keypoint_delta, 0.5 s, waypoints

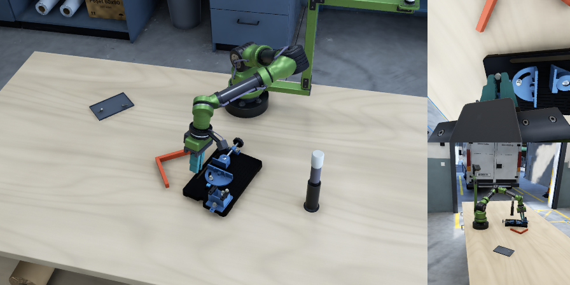R -117 1191 1113, -17 97 -16, 48 23 85, 11. Camera 1287, -4 70 71, 100 5 0

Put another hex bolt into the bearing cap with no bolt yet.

R573489415488506560471493546
